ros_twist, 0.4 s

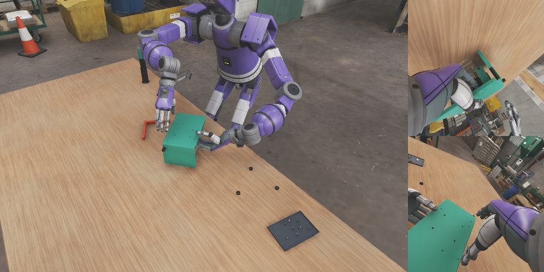R 631 65 176, 0 1 -100, 93 37 0, 96, tips 15 -12 123, 21 106 124, 4 106 125, -13 107 122. L 600 182 121, 34 -89 31, -11 28 95, 22, tips 15 -28 124, 21 -65 125, 4 -66 125, -12 -66 121. Base. Camera 1291 673 845, -63 -42 -65, -55 84 0

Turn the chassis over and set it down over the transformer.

right_twist: {linear: {x: 0.000, y: 0.000, z: 0.000}, angular: {x: 0.00, y: 0.00, z: 0.00}}
right_gripper: {position: 0.096}
right_thumb: {thumb_x: 0.000, thumb_y: 0.000, thumb_z: 0.000}
right_index: {index_x: 0.000, index_y: 0.000, index_z: 0.000}
right_middle: {middle_x: 0.000, middle_y: 0.000, middle_z: 0.000}
right_ring: {ring_x: 0.000, ring_y: 0.000, ring_z: 0.000}
left_twist: {linear: {x: -0.010, y: 0.022, z: 0.001}, angular: {x: 0.00, y: 0.00, z: 0.00}}
left_gripper: {position: 0.038}
left_thumb: {thumb_x: 0.000, thumb_y: 0.016, thumb_z: 0.000}
left_index: {index_x: 0.000, index_y: -0.016, index_z: 0.000}
left_middle: {middle_x: 0.000, middle_y: -0.016, middle_z: 0.000}
left_ring: {ring_x: -0.001, ring_y: -0.017, ring_z: 0.001}
cmd_vel: {linear: {x: 0.000, y: 0.000}, angular: {z: 0.000}}
